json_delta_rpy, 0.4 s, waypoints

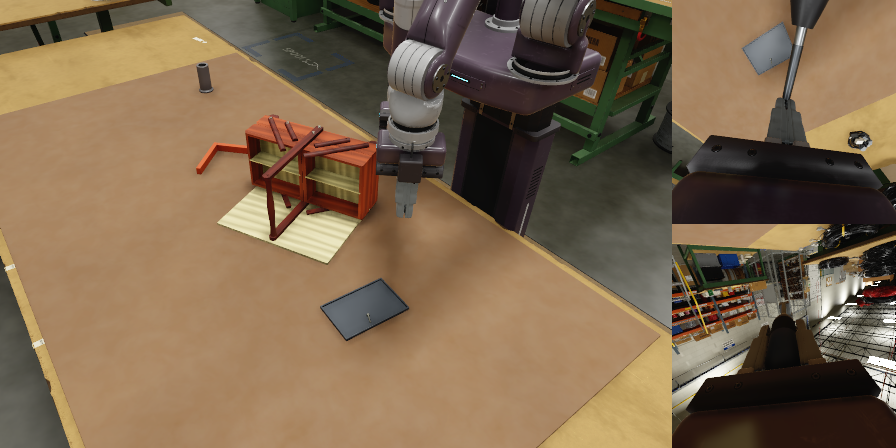R 381 166 302, 66 74 -13, -74 67 0, 34. L 474 270 294, -1 -1 -100, -74 67 0, 2. Base. Camera 944 729 802, -45 -62 -64, -80 59 0

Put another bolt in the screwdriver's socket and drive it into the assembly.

{"right": {"position": {"x": 1.4, "y": 0.1, "z": 0.5}, "rotation": {"roll": 0.0, "pitch": -0.1, "yaw": -0.4}, "grip": 0.00}, "left": {"position": {"x": -1.4, "y": 0.0, "z": 0.5}, "rotation": {"roll": -0.1, "pitch": 0.1, "yaw": 0.0}, "grip": 0.15}}
